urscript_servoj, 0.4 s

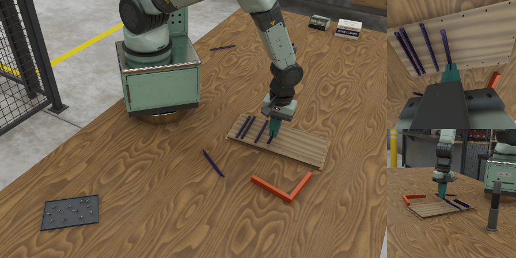R joints -33 54 23 109 -47 27 -49, 287 320 64, 1 -1 -100, 66 75 0, 3. Camera 1068 -148 809, -74 19 -65, 24 97 1
servoj([-0.5716, 0.9470, 0.4086, 1.9019, -0.8119, 0.4686, -0.8511])
rq_move(248)

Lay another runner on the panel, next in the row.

servoj([-0.6061, 0.9654, 0.3931, 1.8933, -0.8182, 0.4541, -0.8223])
rq_move(255)
